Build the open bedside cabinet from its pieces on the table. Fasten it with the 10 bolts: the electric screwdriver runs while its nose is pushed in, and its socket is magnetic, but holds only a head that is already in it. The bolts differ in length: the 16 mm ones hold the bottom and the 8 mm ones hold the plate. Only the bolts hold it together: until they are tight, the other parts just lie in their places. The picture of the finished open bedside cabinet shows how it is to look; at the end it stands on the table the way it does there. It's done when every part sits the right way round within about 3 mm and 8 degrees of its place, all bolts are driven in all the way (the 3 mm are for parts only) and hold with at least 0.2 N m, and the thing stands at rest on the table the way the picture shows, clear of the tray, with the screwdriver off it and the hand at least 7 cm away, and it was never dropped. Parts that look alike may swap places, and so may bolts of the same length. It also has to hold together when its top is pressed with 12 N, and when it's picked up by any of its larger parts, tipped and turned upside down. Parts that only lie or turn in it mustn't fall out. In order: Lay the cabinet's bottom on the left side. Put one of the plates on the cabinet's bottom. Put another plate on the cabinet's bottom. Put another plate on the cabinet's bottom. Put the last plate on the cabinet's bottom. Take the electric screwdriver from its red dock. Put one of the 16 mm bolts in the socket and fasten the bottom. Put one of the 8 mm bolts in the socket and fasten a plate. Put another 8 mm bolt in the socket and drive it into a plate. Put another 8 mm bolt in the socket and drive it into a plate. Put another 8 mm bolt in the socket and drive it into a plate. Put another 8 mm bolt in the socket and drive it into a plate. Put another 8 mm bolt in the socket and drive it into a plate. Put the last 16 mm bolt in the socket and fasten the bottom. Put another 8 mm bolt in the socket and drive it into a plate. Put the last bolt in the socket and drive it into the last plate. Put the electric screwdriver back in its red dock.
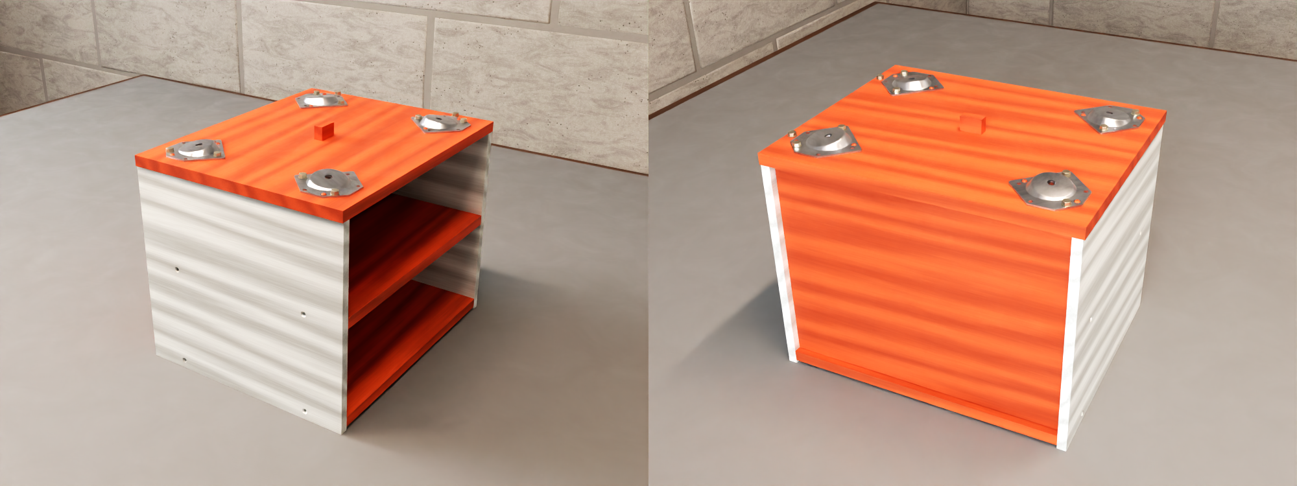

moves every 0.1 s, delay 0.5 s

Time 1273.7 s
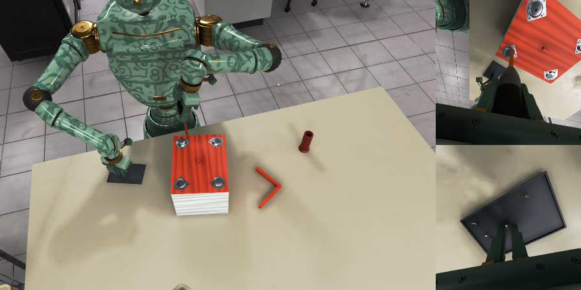C555 R394802425500600502595501467011e337712450 L467713433471595489534499406036e540685472

hold
hold
hold
hold
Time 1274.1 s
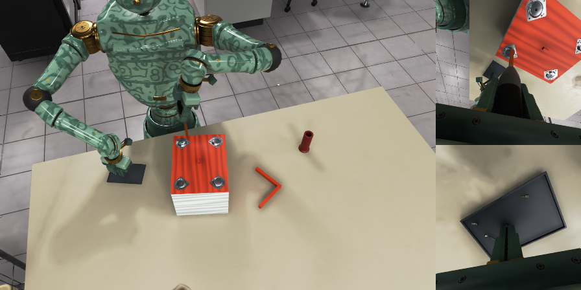C555 R394802425500600502594501467002e337712450 L467713433471595489534499406036e540685472

hold
hold
hold
hold
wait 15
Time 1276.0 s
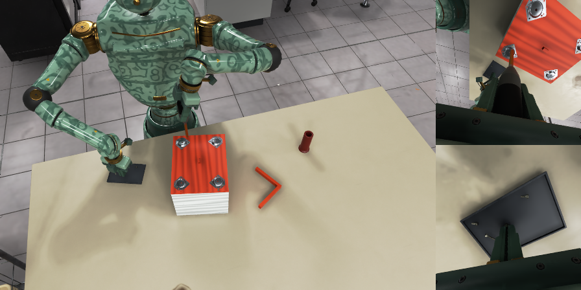C555 R394802425500600502594501467002e337712450 L467713433471595489534499406036e540685472

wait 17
R500498500 L500498501500500501500
R500490500 L501498500499500505500
R502479501500501499500 L501497500499499511500
R509469502500508496500 L501496500499500518500
R518463503501516493500 L501497500498500524500
R525462504503524489500 L501498500498500527500
R530462503505529486500 L500498499498500528500
R530464504507531485500 L497498499499500528500
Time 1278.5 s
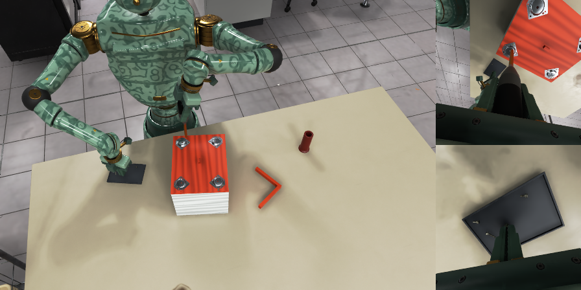C555 R394798425501600502594500467002e336709450 L467713433463592488534501406036e543688474

R530465505508532484500 L495500499499500526500
R531464505510532484500 L493504500499500520500
R531463504512531485500 L491507500499500513500
R533463504514529485500 L489509500500500507500
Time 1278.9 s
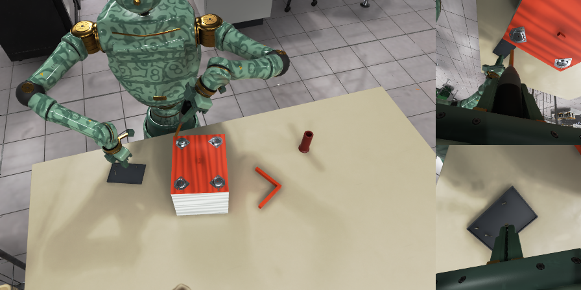C555 R404782426516599503578489438002e332706452 L467713433432572485532511406036e552702483

R533465504513525486500 L489509501
R530469502510518490500 L493505501
R525475502506511494500 L497501501
R518480501503505497500
